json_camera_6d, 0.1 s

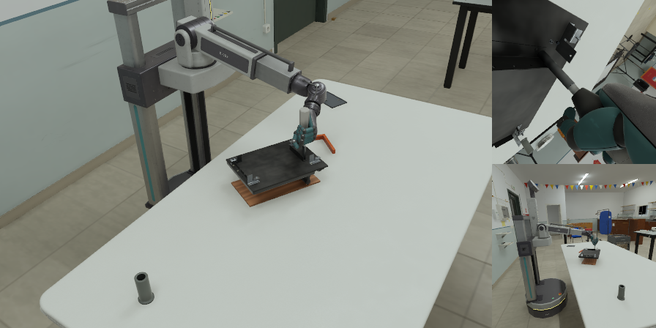R 161 -78 1688, -83 48 -28, 56 74 -38, 0, tips 36 65 102, 19 31 74, 6 29 74, -8 26 68, -21 27 67. Base. Camera 1103, -4 -82 -57
{"arm": {"position": [0.161, -0.078, 1.688], "rotation": [-0.023, 0.474, 0.880, 0.559, 0.736, -0.382], "gripper": 0.000, "thumb": [0.036, 0.065, 0.102], "index": [0.019, 0.031, 0.074], "middle": [0.006, 0.029, 0.074], "ring": [-0.008, 0.026, 0.068], "little": [-0.021, 0.027, 0.067]}, "base": [0.000, 0.000, 0.000]}

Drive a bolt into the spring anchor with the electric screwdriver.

{"arm": {"position": [0.162, -0.076, 1.689], "rotation": [-0.026, 0.476, 0.879, 0.558, 0.737, -0.383], "gripper": 0.000, "thumb": [0.034, 0.071, 0.098], "index": [0.020, 0.030, 0.066], "middle": [0.006, 0.029, 0.070], "ring": [-0.008, 0.027, 0.059], "little": [-0.018, 0.027, 0.053]}, "base": [0.000, 0.000, 0.000]}
